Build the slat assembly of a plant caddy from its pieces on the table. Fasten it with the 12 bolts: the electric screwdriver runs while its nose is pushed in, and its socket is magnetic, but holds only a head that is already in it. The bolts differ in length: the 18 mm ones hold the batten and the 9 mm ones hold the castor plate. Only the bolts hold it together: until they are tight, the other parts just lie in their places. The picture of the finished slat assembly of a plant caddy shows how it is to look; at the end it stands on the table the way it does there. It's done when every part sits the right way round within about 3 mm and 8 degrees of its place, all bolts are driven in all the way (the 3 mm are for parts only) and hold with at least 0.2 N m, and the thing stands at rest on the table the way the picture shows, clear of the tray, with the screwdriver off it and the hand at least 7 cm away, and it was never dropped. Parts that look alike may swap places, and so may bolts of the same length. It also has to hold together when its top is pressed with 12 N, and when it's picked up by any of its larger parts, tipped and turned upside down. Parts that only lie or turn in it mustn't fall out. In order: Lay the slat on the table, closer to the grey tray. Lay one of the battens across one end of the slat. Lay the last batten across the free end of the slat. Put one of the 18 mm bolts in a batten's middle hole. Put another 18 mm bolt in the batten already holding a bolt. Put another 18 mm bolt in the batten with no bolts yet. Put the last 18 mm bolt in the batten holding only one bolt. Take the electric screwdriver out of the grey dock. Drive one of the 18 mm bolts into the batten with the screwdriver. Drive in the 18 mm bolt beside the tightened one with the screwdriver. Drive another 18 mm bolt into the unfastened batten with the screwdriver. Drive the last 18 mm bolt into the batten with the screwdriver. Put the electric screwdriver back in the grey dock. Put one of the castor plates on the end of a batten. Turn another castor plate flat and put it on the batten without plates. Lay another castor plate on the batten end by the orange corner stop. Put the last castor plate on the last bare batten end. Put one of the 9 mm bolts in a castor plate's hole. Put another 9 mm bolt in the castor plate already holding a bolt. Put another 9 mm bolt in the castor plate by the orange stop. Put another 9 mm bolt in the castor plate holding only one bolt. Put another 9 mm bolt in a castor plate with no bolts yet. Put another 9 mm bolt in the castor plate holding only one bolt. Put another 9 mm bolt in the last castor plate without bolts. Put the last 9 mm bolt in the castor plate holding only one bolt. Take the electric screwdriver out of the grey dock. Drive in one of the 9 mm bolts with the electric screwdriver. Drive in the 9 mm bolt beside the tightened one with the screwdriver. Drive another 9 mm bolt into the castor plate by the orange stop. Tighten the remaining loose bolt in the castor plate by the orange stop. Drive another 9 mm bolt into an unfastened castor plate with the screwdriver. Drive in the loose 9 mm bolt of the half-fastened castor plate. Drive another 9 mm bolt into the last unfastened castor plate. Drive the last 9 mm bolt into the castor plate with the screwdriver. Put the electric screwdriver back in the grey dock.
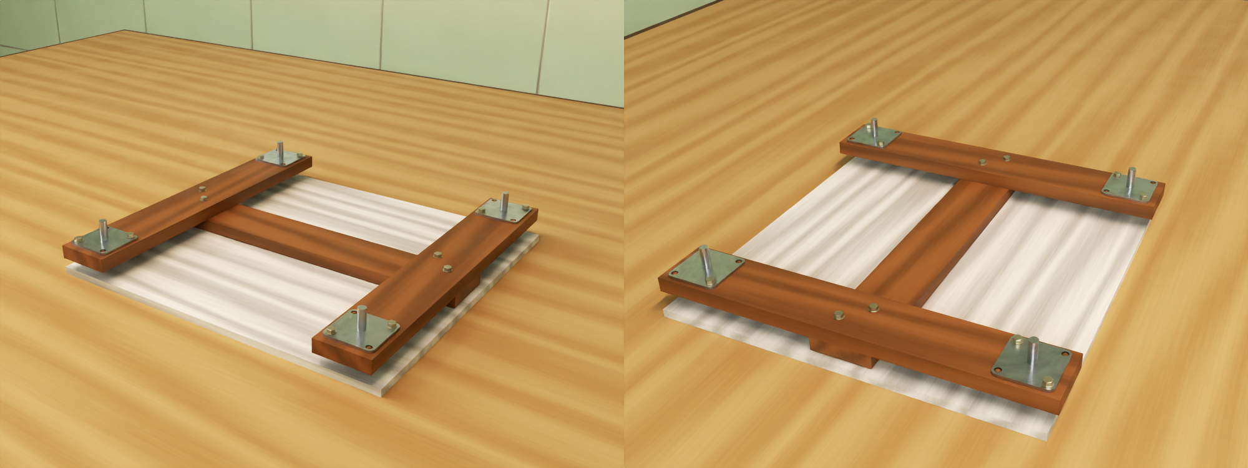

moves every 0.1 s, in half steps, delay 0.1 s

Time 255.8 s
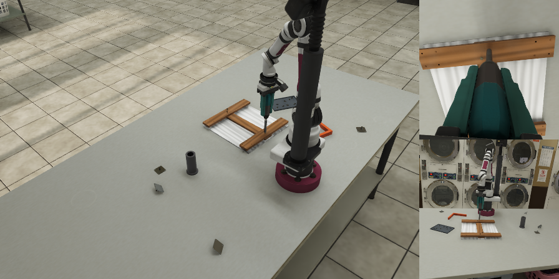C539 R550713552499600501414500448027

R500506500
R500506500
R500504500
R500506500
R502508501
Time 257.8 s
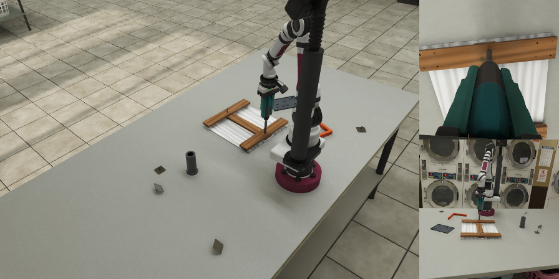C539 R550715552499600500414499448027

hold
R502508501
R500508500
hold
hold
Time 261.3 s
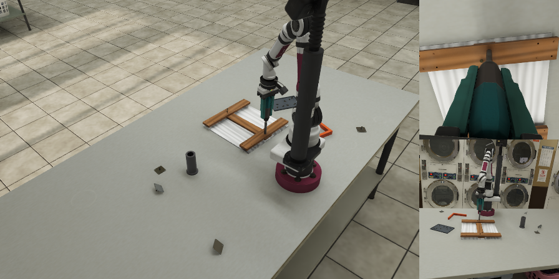C539 R550716552499600501414500448027

hold
hold
hold
hold
hold
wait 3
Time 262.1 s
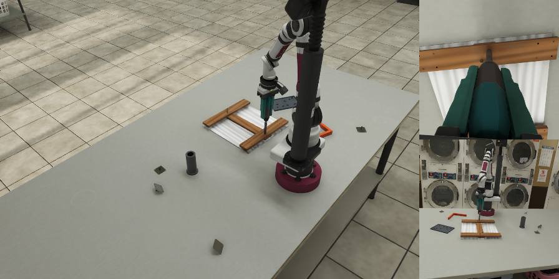C539 R550716552499600501414500448027

hold
hold
hold
hold
hold
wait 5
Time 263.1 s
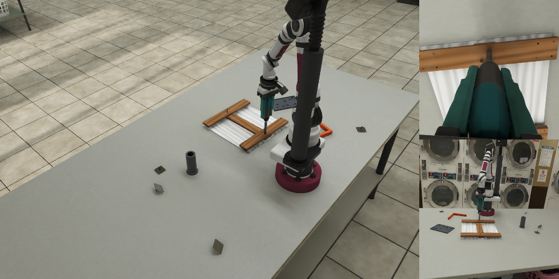C539 R550716552499600501414500448027

hold
hold
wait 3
R500502500
R502498501
R502496501499500502500
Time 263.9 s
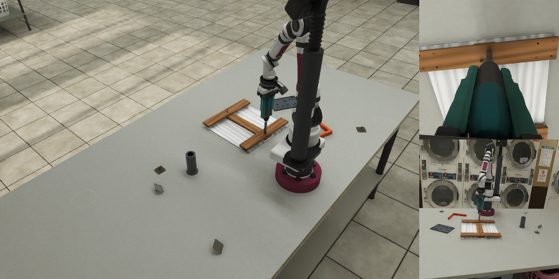C539 R550716552500600501414500448027

R505498503498500504500
R507500504496500507500
R511502506493500510500
R512502507492500511500
R512502507492502511500
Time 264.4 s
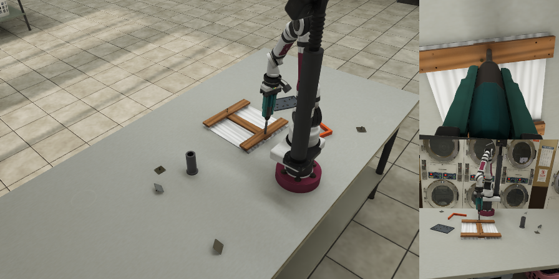C539 R551715553492600496415492448027

R512502507493502512500
R511502508492500511500
R513502509492500511500
R514504508493500512500
R514504508493500512500
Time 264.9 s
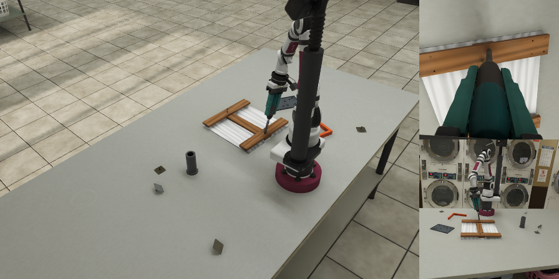C539 R554716555480597488417477450027

R512504507493500512500
R512504507493500512500
R512504507493500512500
R510504507493502510500
R508504507495502509500
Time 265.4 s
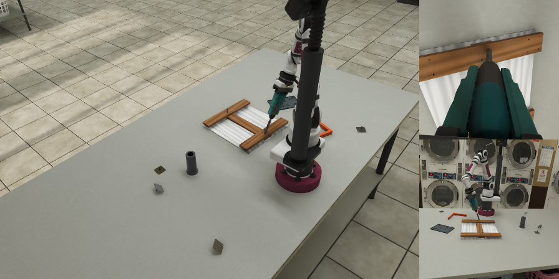C539 R557716557467593481421462452027

R507502504497500505500
R505500503498500504500
R504496502500500500500
R502494501
R500492500
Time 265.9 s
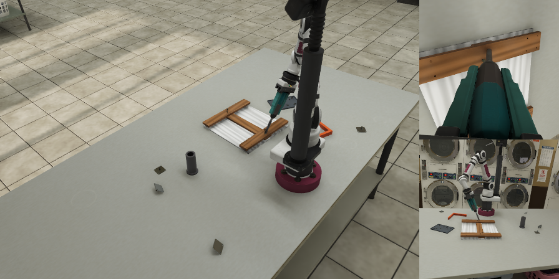C539 R559717557464591479422458453027

R500492500
R500490500
R498486499
R495482502501502494500
R489480503503504486500
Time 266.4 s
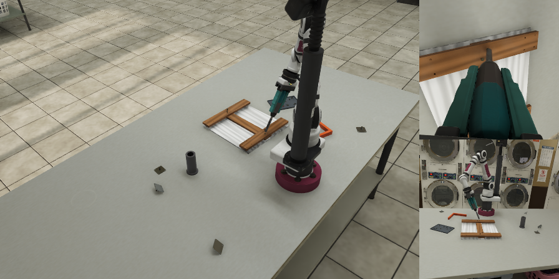C539 R559714557464591479422459453027

R480480507508506477500
R474480511514504471500
R470484509517502468500
R469490506521500470500
R472494505521500475500
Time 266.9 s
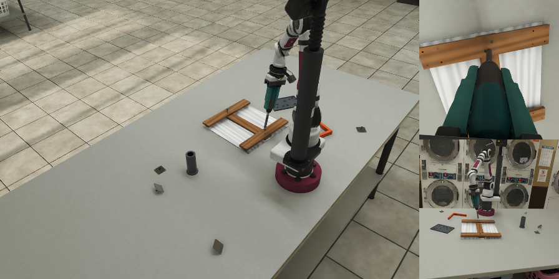C539 R553710559487599490413484453027

R479494505515498481500
R487496502508498489500
R495498502505500496500
hold
hold
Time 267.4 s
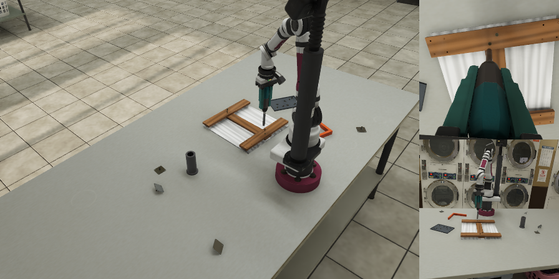C539 R549709560500600500413500451027

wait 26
R501500498
R503504495
R505510491
R506514489
R505514491
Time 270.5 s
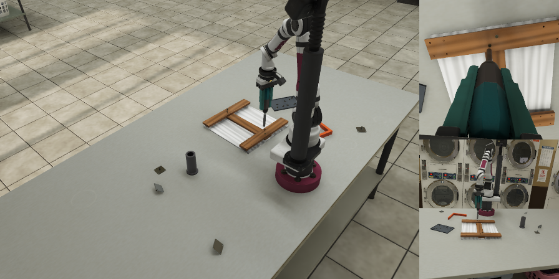C539 R549711559499600500413500451027

R503512495
R502508496
hold
R501506498
R500504500
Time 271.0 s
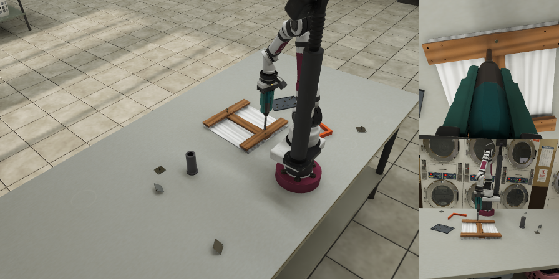C539 R550713558499600500413500451027

R500506500499500497500
R500506500
R500508500
R500508500
R501508498
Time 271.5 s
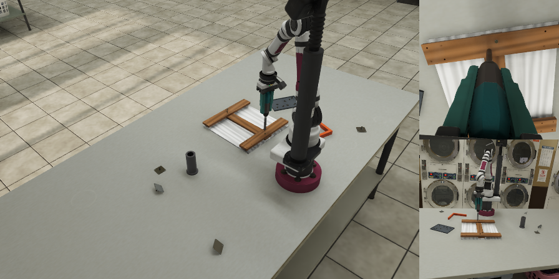C539 R550714558500600500413500451027

R501508498
hold
hold
R502506501
hold
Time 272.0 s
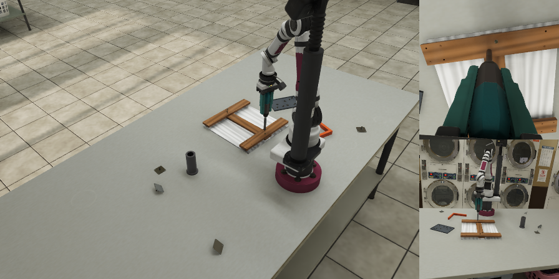C539 R550715558500600500413500452027

hold
hold
hold
R502506501
R502508501
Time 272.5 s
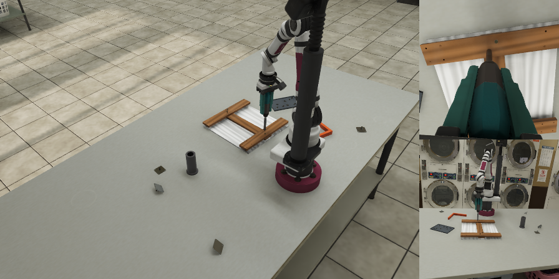C539 R550715558500600500413500451027

hold
hold
R501508498
hold
hold
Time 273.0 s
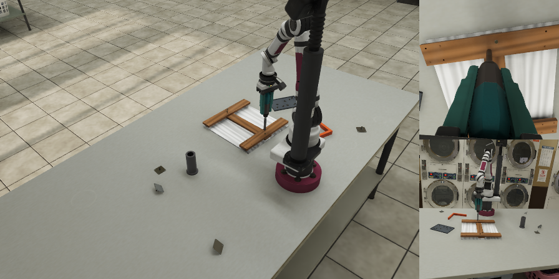C539 R550715558500600500413500451027

hold
R502508501
hold
hold
hold
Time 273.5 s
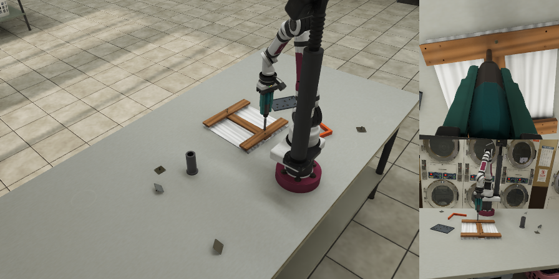C539 R550715558500600500413500451027

hold
hold
hold
hold
R501508498
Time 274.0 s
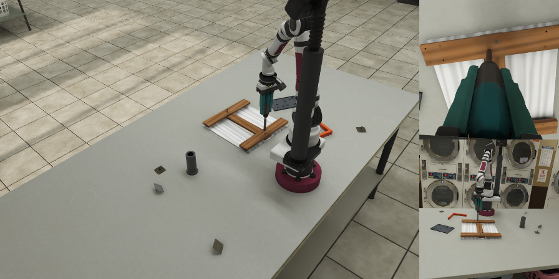C539 R550715558500600500413500451027

hold
hold
hold
R502508501
hold
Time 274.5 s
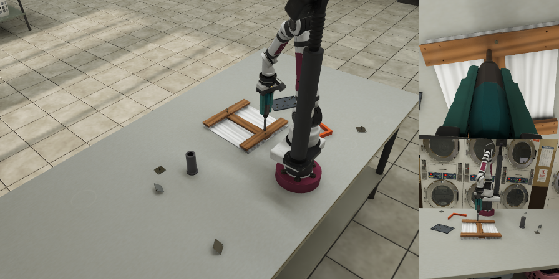C539 R550716558500600500413500451027

R501508498
R501508498
hold
hold
hold
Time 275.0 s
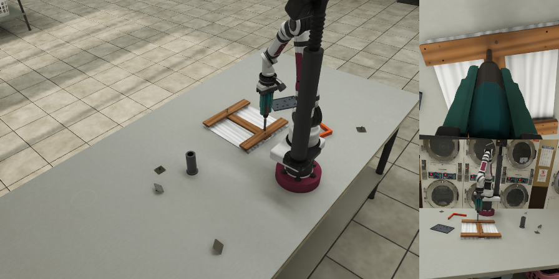C539 R550716558500600500413500451027

hold
hold
hold
hold
hold
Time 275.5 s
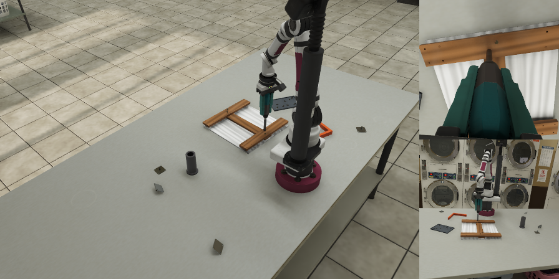C539 R550716558500600500413500451027

R500508500
hold
hold
hold
hold
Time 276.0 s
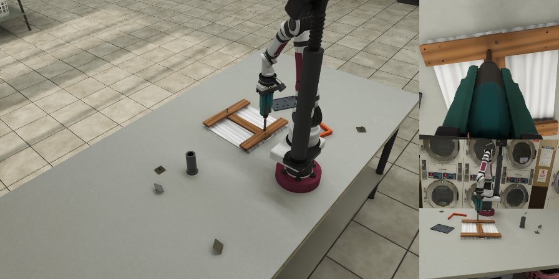C539 R550716558500600500413500451027

hold
hold
hold
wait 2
R502506501
R502502501
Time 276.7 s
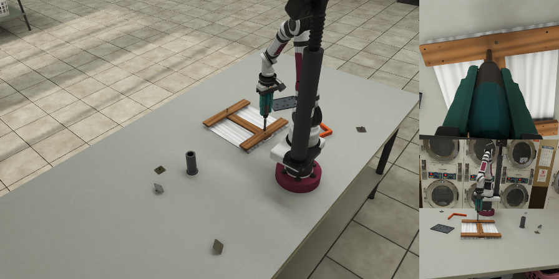C539 R550716558500600500413500451027

R500498500
R498498499504500497500
R496498498505500496500
R495498497504500493500
R492500498506500489500
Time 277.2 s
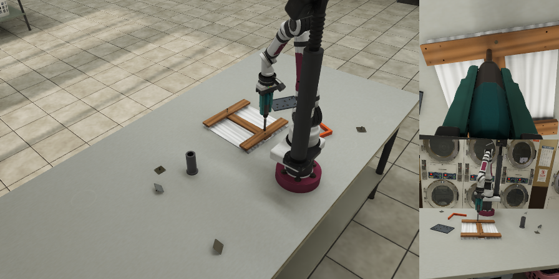C539 R549715557501600501413502451027

R491502495507500488500
R489502494508500486500
R489502492508500486500
R488502493508500486500
R488504493507500488500
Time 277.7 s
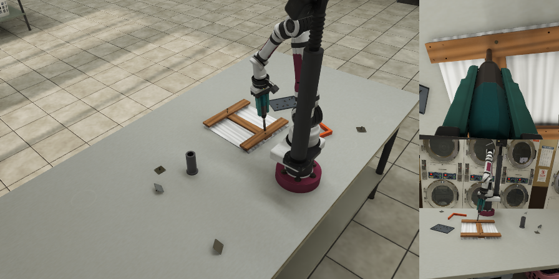C539 R547715556513599507414515452027

R488504493507498488500
R486504492507498488500
R487504491507500488500
R489504492507500488500
R489504492507500488500
